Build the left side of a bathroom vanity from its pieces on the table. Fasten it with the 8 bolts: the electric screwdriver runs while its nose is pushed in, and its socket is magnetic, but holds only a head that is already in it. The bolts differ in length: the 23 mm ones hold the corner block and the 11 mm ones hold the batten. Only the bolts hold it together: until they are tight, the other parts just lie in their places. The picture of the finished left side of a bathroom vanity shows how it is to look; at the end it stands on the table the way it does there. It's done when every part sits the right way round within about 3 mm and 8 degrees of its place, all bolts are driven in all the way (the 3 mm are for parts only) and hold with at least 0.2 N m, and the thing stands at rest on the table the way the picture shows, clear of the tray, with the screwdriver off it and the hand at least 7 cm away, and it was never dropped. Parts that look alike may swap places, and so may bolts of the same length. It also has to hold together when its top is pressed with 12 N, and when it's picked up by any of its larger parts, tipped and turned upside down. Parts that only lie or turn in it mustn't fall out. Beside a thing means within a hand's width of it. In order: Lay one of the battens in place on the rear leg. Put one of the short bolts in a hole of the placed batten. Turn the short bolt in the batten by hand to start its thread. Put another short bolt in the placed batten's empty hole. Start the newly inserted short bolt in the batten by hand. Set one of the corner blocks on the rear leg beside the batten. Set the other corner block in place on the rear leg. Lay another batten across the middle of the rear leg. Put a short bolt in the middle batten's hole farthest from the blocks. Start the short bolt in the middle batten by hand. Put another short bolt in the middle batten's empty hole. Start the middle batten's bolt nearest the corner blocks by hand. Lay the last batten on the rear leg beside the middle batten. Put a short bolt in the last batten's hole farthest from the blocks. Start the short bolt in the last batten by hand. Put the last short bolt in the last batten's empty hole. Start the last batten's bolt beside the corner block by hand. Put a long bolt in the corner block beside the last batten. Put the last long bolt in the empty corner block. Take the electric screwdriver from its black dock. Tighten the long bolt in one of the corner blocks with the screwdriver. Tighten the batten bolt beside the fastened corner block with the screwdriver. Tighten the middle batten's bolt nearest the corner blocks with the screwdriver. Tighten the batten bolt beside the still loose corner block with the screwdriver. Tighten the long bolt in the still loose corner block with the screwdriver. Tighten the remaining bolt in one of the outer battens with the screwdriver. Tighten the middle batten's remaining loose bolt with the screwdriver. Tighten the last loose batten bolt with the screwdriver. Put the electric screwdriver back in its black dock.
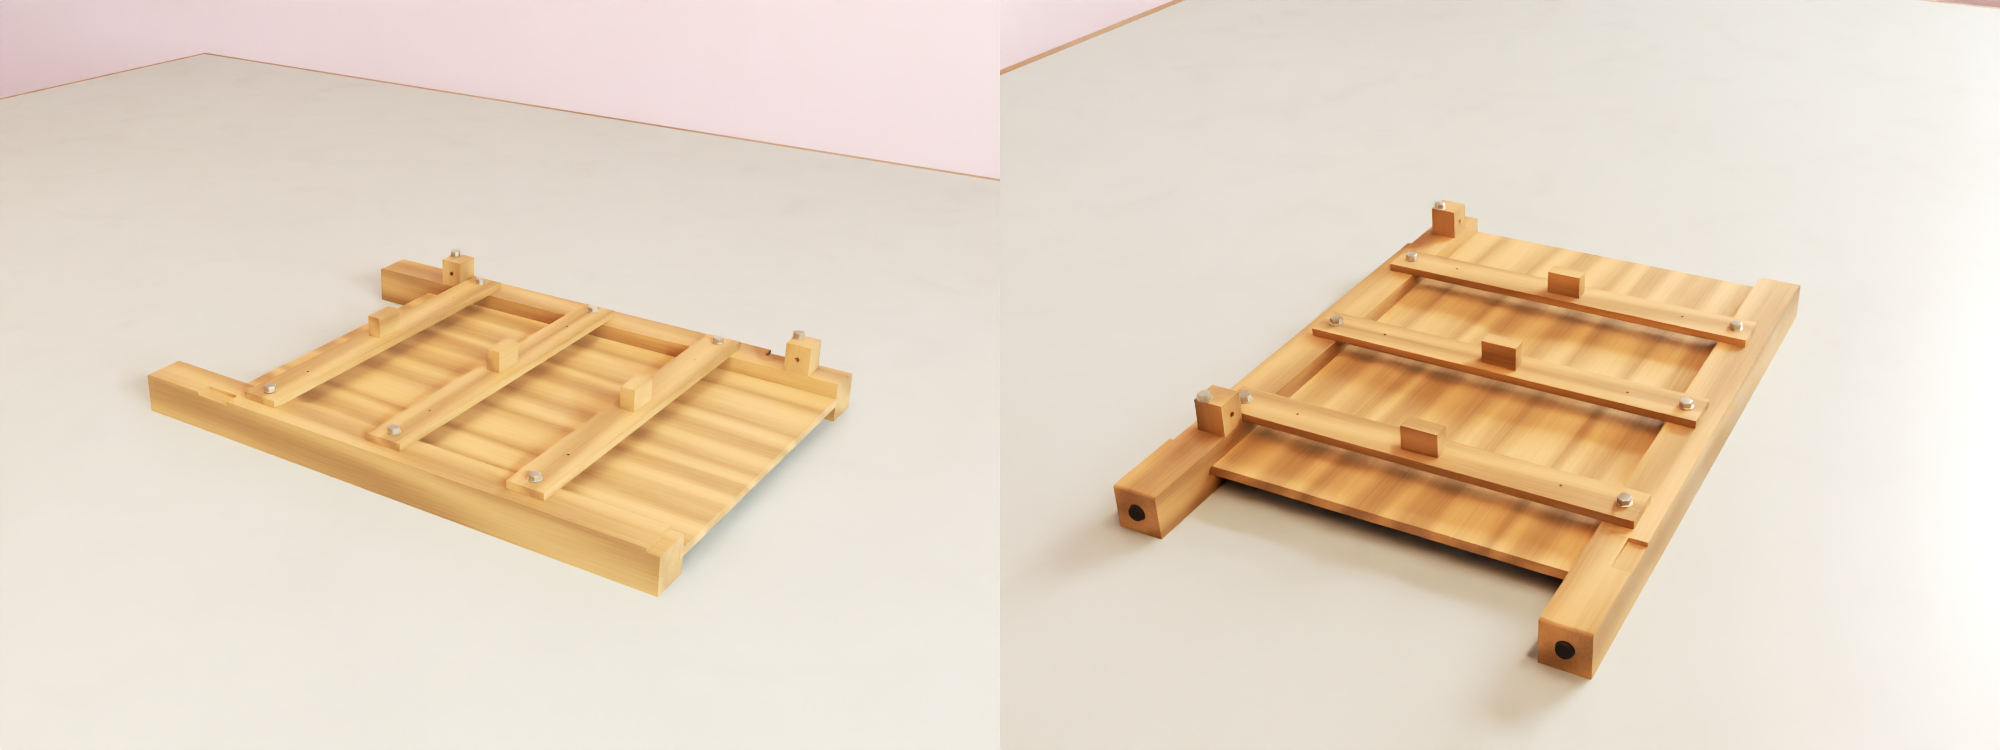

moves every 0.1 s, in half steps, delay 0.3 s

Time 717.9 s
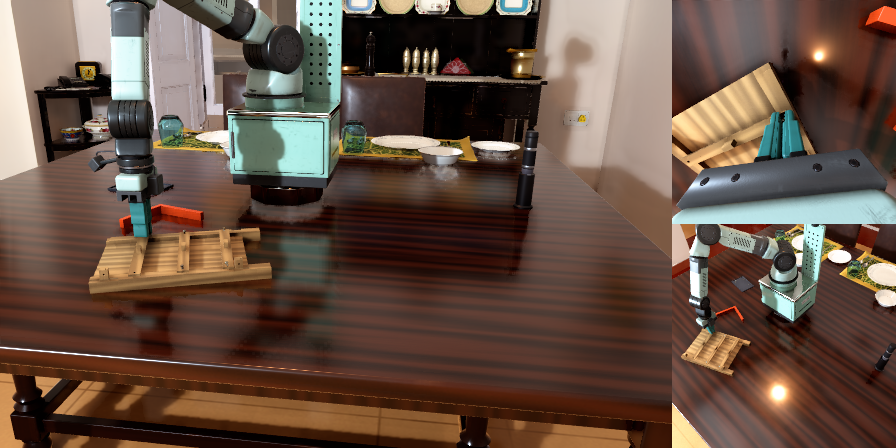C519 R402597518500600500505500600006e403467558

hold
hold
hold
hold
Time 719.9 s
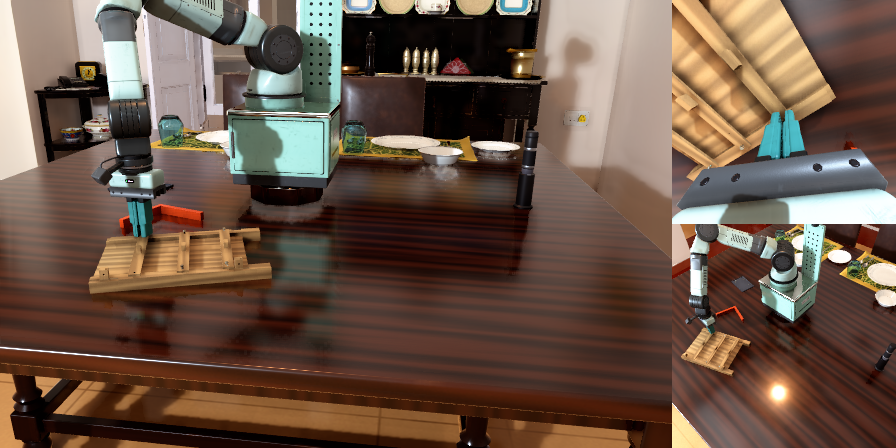C519 R402597518501600500407501536006e392473566

R500502500502598501500
R500502500502598501500
R500502500501594498500
R500502500501594498500
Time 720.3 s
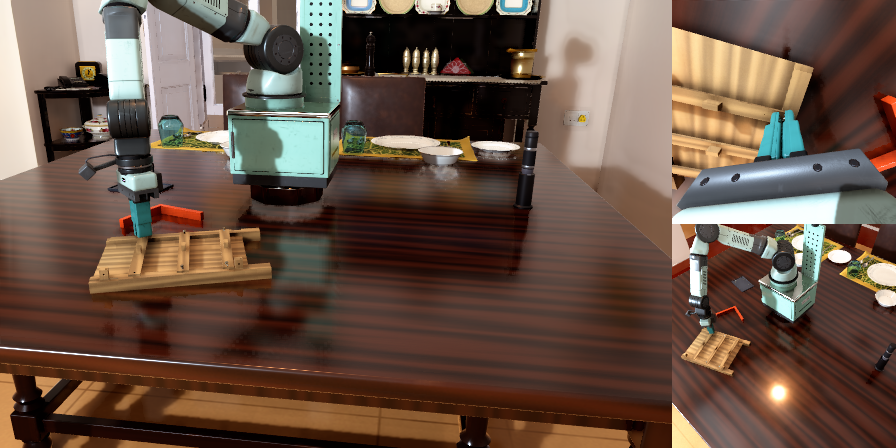C519 R402597518501600500454501589006e398469561

R500502500502596501500
R501502498502596501500
R501502498503594499500
R501502498501596498500
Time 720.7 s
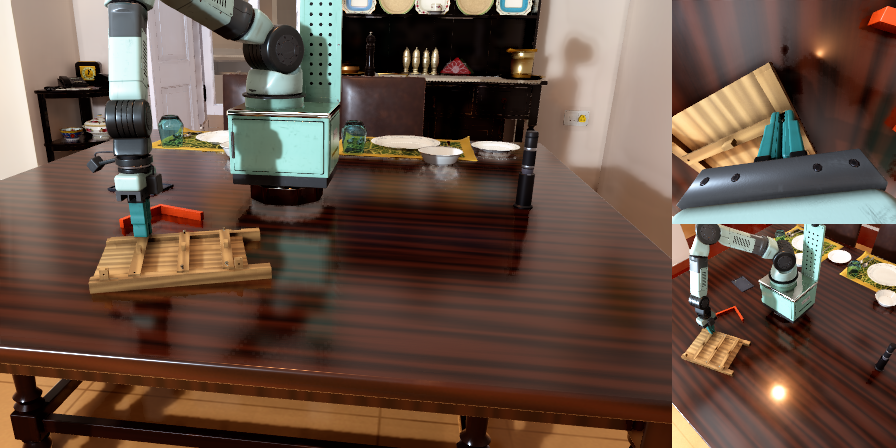C519 R401597518502600499523501597006e404466557

R501500498500594500500
R501500498500596500500
R501502498501596498500
R501502498501594498500
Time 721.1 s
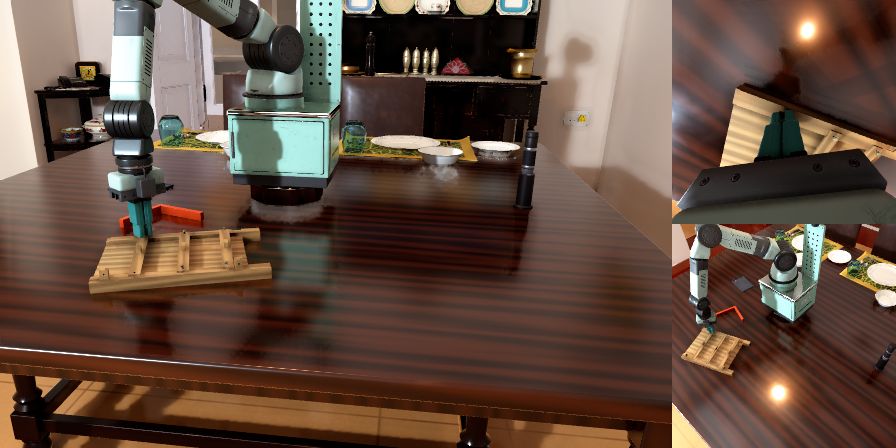C519 R401597518501600499586499552006e410465553

R500500500503594499500
R500500500502596501500
R500500500500594500500
R500502500500594500500
